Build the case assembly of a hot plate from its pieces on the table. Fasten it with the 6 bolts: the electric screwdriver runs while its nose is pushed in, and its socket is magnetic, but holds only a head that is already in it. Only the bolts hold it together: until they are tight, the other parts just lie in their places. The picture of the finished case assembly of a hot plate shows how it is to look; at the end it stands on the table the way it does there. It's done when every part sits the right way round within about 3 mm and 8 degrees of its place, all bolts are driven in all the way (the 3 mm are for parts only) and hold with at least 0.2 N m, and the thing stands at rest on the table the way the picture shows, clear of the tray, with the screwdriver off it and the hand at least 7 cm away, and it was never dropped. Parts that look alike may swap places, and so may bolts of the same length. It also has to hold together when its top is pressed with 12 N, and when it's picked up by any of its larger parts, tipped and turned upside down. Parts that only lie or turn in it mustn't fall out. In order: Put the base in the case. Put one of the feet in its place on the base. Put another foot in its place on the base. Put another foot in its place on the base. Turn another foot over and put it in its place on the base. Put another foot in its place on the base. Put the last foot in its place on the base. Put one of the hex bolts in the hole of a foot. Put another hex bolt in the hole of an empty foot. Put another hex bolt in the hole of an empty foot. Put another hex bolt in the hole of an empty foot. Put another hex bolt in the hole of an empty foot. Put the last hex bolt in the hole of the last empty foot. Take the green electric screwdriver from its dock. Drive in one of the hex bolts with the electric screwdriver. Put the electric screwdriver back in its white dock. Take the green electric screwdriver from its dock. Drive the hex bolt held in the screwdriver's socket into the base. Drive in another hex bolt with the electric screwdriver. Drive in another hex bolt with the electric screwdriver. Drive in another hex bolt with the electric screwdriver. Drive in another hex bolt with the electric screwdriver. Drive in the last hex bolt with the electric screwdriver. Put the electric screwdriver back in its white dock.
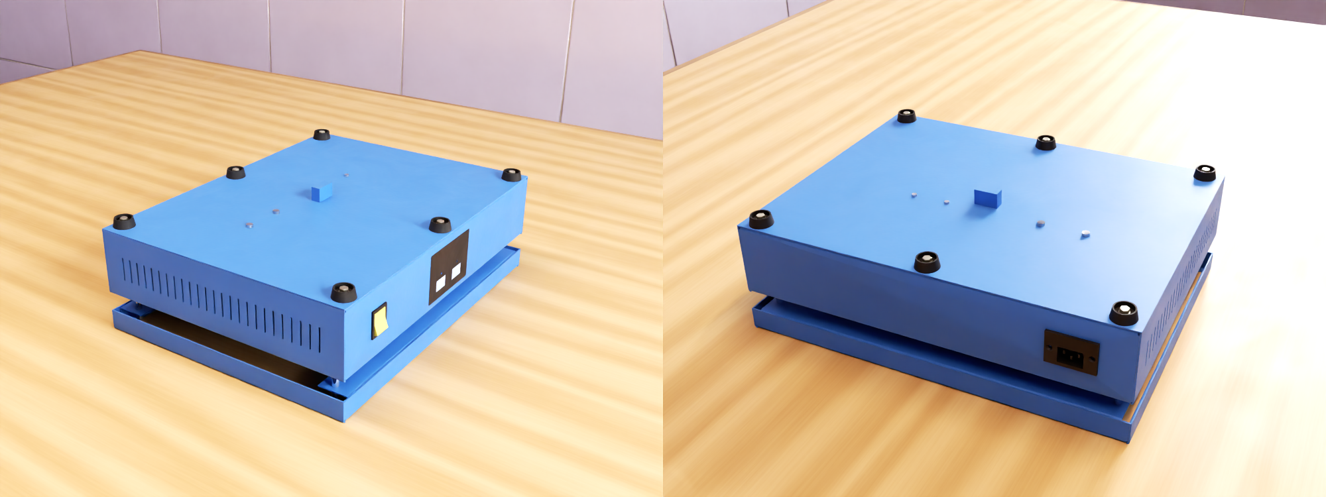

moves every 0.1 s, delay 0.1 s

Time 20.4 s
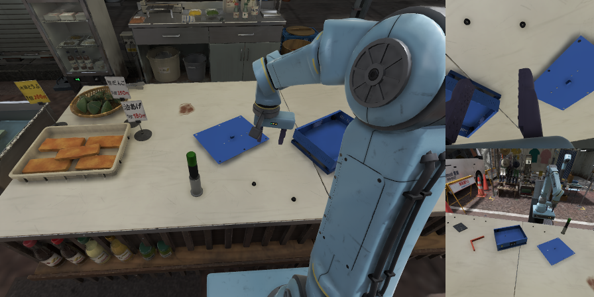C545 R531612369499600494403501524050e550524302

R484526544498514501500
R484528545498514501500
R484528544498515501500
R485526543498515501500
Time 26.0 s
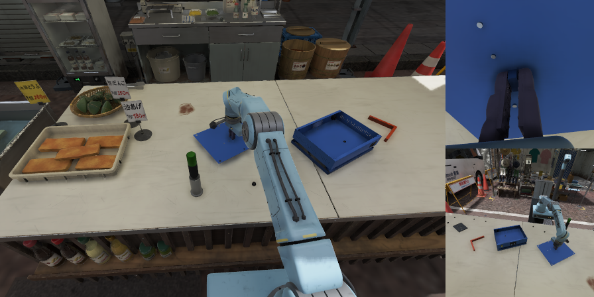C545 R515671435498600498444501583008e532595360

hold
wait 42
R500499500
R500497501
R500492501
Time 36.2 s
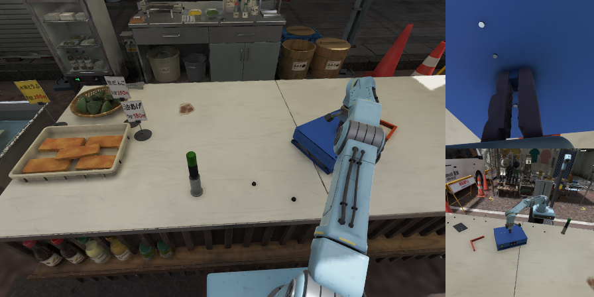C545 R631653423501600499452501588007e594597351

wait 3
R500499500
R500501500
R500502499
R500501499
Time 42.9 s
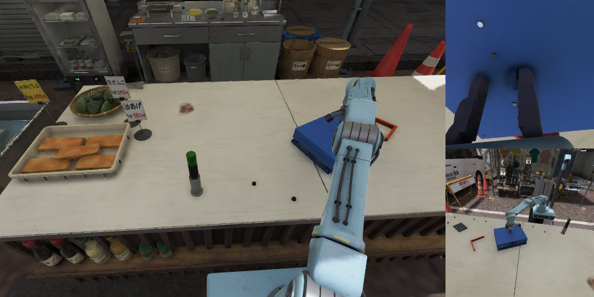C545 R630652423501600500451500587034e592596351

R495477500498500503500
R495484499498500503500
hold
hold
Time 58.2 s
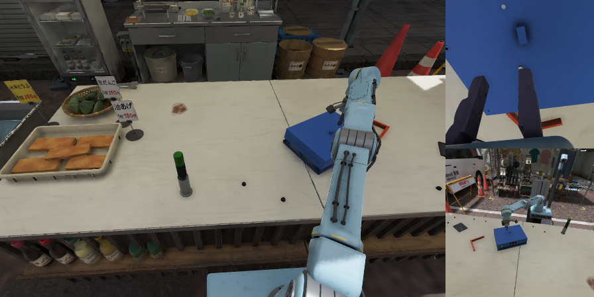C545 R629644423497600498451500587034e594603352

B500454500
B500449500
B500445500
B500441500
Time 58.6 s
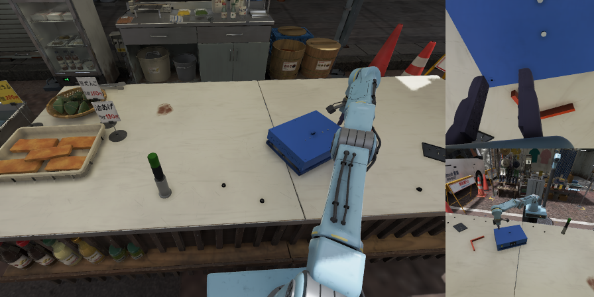C545 R629644423497600498451500587034e594603352

B500438500
B500434500
B500432500
B500430500
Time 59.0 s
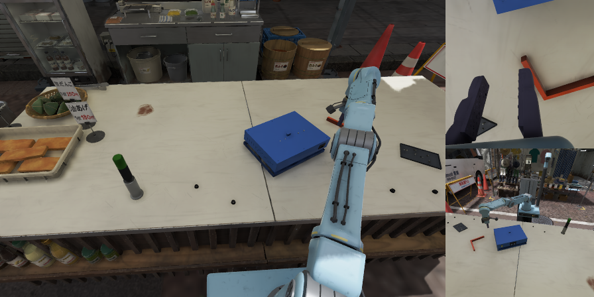C545 R628644423497600498451500587034e594604352

B501429500
B501428500
B500430500
B500432501
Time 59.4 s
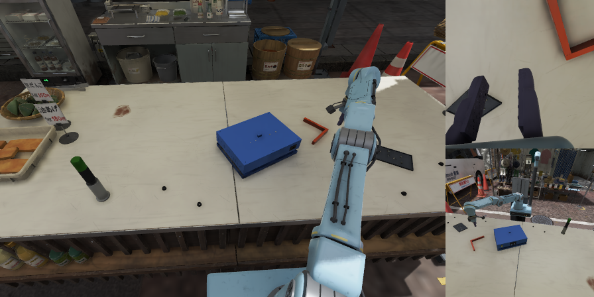C545 R628644423497600498451500587034e594604352

B500432500
B500434500
B500436500
B500439500
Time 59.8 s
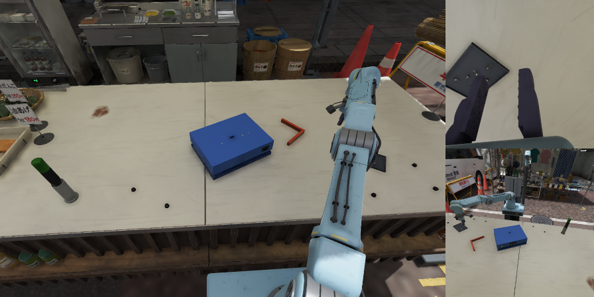C545 R628644423497600498451500587034e594604352

B500442500
B500446500
B500451500
B500457500
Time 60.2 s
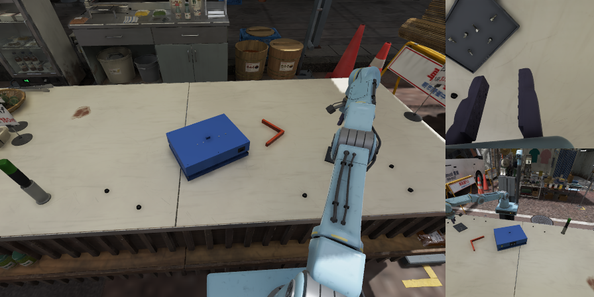C545 R628644423497600498451500587034e594604352

B500462500
B500468500
B501474500
B501480500
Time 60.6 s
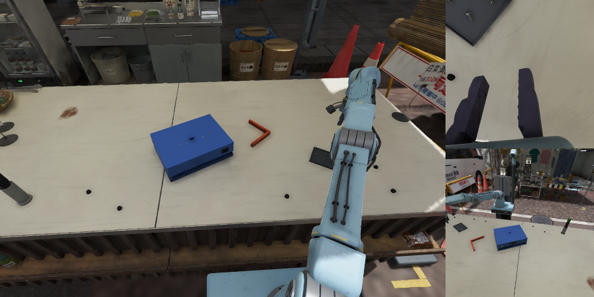C545 R628644423497600498451500587034e594604352

B499486500
B499493500
hold
hold
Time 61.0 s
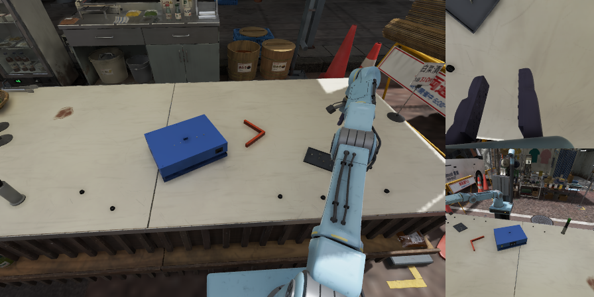C545 R628644423497600498451500587034e594604352

hold
hold
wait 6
R500500500
hold
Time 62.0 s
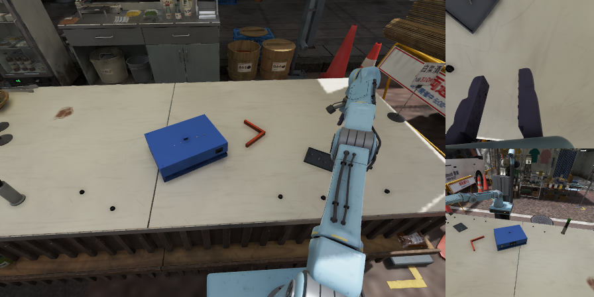C545 R628644423497600498451500587034e594604352

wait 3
R502501498500502500494e499491499
R506503494500506500500e499476496
R510505490500512501500e502471493
R520510482499521502500
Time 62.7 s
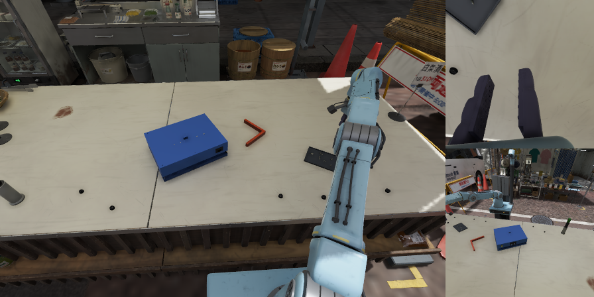C545 R631645421496600498460500592028e594595350

R530516475499530502500
R535519470499535502500
R534518469500536503500
R535519468500537503500
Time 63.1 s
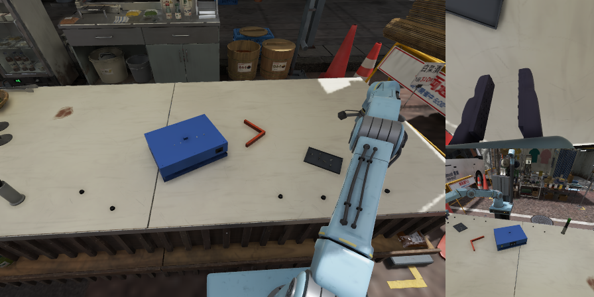C545 R645653409492600500508500600028e601588344

R536519467501537503500
R534519469501535503500
R530519473501530502500
R521520480501522501500
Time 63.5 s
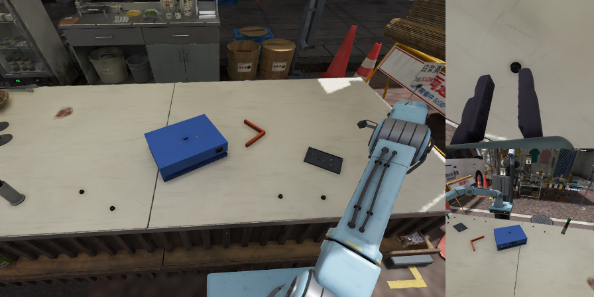C545 R659661395490599506556500583028e609586338

R512519488500514501500
R505514495
R501509499500501500500
R499505500
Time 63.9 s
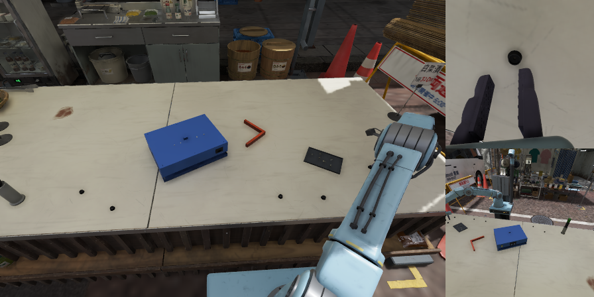C545 R662667392490599508566500575028e611588337

hold
hold
hold
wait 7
R500500500500500500496
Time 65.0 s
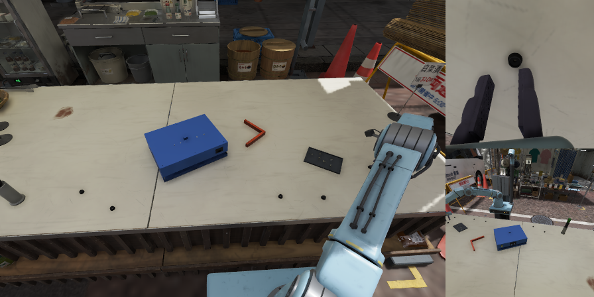C545 R662668392490599508566500575028e611588337

R500501501502500502500
R499502502504500505500
R499504502505500506500
R499504503506500506500
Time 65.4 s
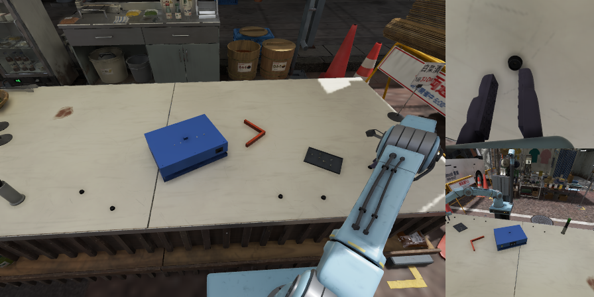C545 R662669393485598513566501575024e613590336

R499504503506500506500
R499504503505500506500
R499504502505500506500
R499504503505500506500
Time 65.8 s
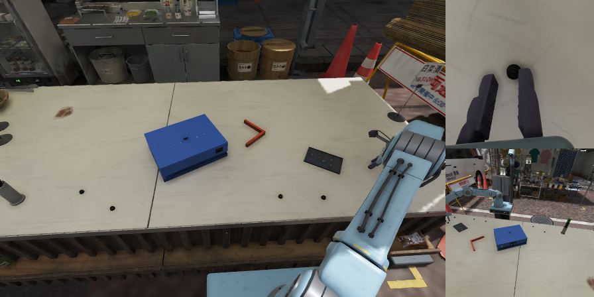C545 R661671394476595520566501575024e617593333

R500503502506500506500
R499504503505500505500
R499504501503500503500
R499505500
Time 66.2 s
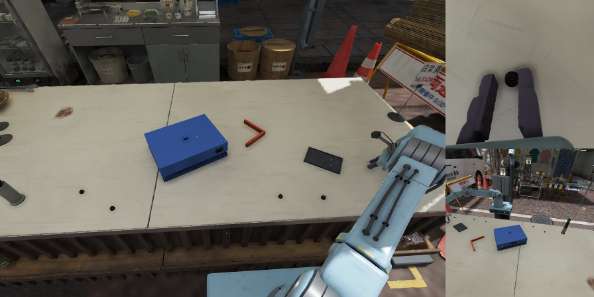C545 R661673395469591527566500575024e620596331

R500505499
R500505500
R500505500
R500504500
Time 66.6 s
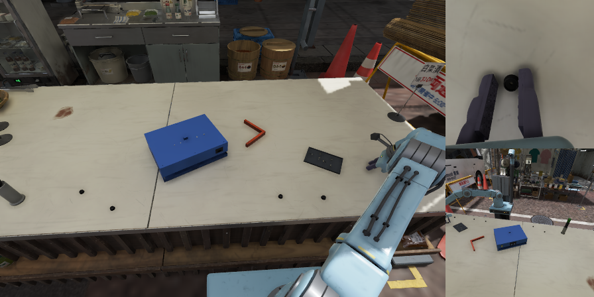C545 R661674395469591527566500575024e621597331

R500500500
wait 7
R500500500500500500489
hold
R499499499
hold
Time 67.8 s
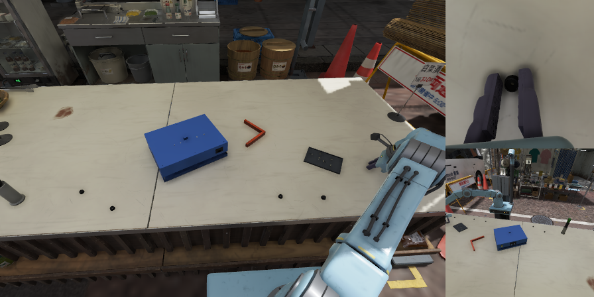C545 R661674395469591527566500575016e620596331

hold
R500500500500500500495
hold
hold
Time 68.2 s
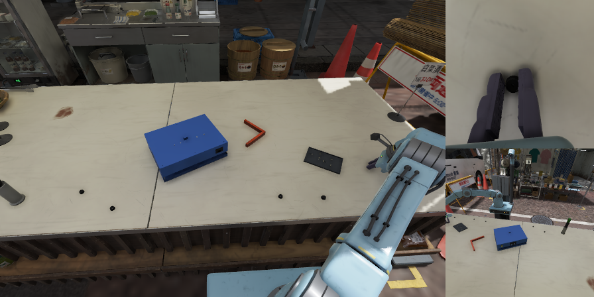C545 R660674395469591527566500575016e620596331

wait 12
R500497500
R500493500
R500486500501500501500
R500479500502500502500
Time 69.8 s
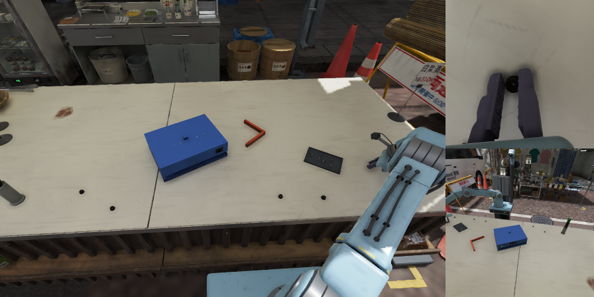C545 R660672395469591527566500575016e620594331

R500473500503500504500
R500471500504500504500
R500477500503500504500
R500485500502500503500
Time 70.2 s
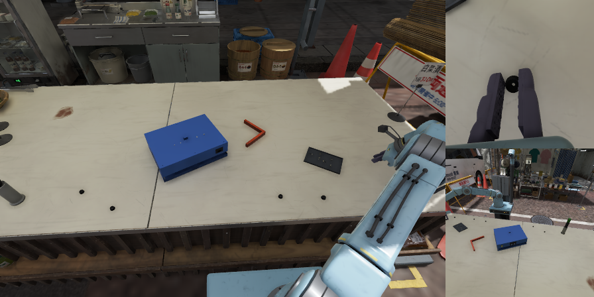C545 R660661395465588531566500575016e621589328

R500493500
hold
hold
hold
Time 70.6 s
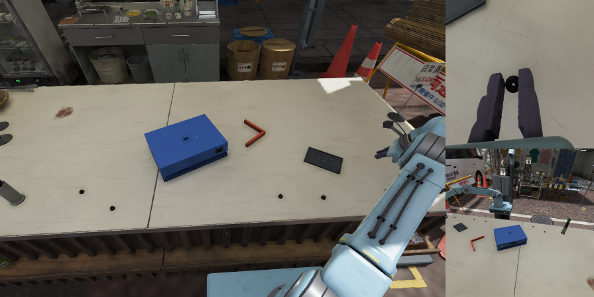C545 R660658395463587532566500575016e621588327

hold
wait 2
B500505500
B500517500
B500531500
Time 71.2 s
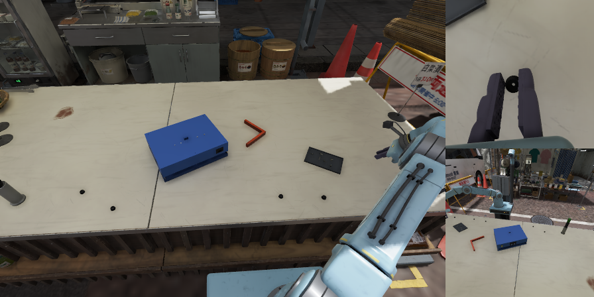C545 R660658395463587532566500575016e621588327

B500544500
B500552500
B500556500
B500556500
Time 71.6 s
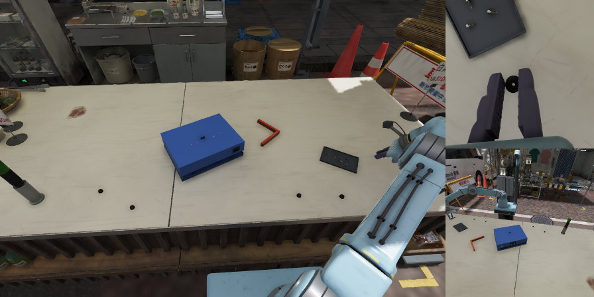C545 R660658395463587532566500575016e621588327

B500550500
B500540500
B500527500
B500512500
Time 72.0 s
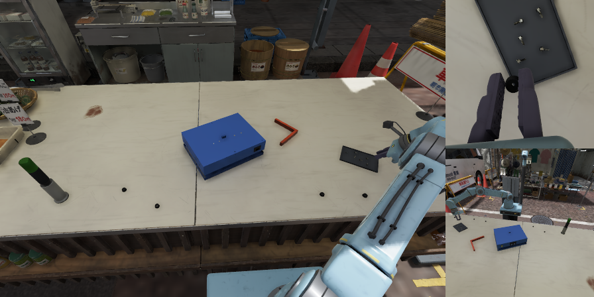C545 R661658395463587532566500575016e622588327

hold
hold
hold
hold
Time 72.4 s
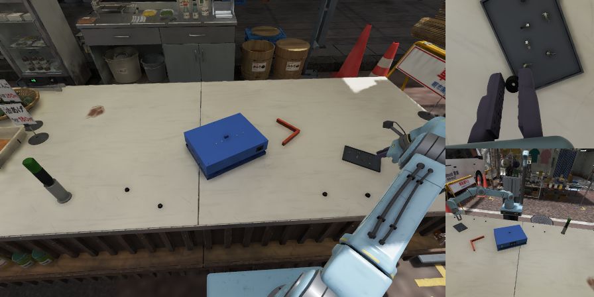C545 R660658395463587532566500575016e621588327

hold
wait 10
R495499500500498500500
R487498501500496500500
R474496503500493499500
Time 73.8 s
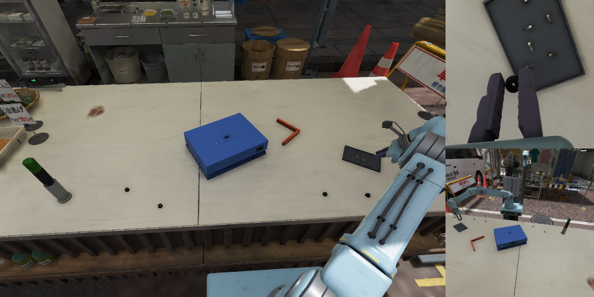C545 R658658395462587531564500577016e620586328

R461495503499489499500
R453494504499486499500
R450494505499485499500
R448494505499485499500
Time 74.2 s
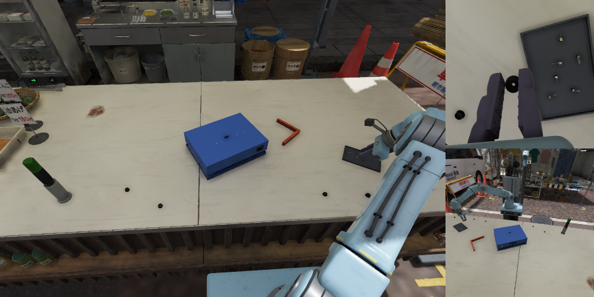C545 R639655397458588523548500588016e611575330

R448494505499484499500
R447494506499484500500
R447494507499485499500
R447494507499485499500
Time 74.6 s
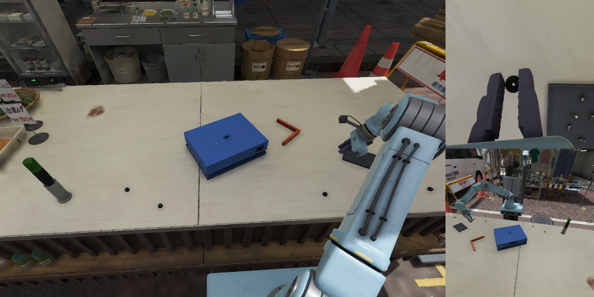C545 R616653399456589512527500596016e600567334

R447494506499484499500
R450495505500484499500
R449496505500484499500
R450495505500485499500
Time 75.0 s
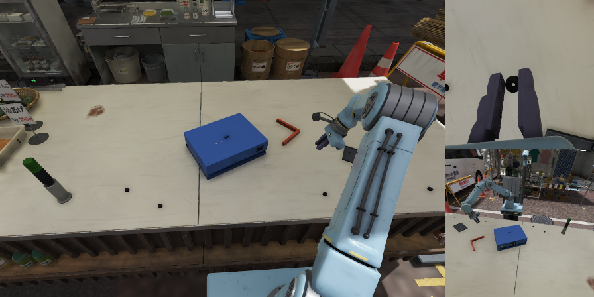C545 R594651402456590501503500600016e589562337

R448495506500485499500
R449494505500485499500e477495506
R450494504500485499500
R450493503500485499500
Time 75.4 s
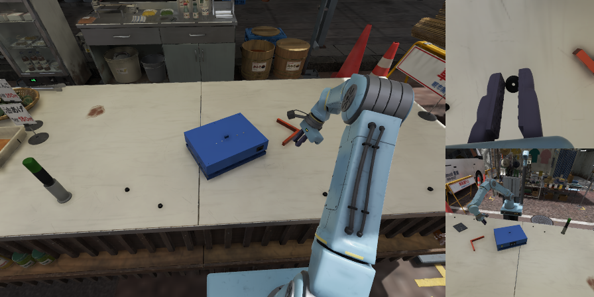C545 R572648404458590491480500598016e578560340

R450494504500485499500
R457498503500487499500
R464503502500490500500
R476506500500495500500
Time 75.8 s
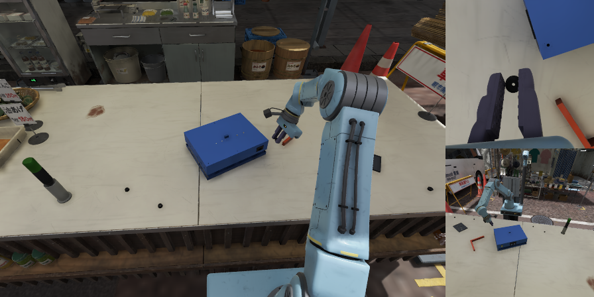C545 R553647405462591483462501592016e568560343

R488506499500498500500
R496504499
hold
hold
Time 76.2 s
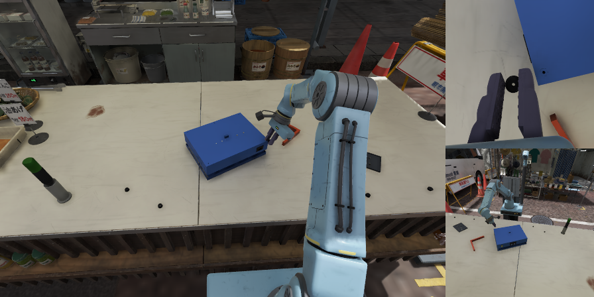C545 R549649405462591483460501592016e567560344

R500500500
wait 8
R499500501
R499501503
R497503506
R496504509
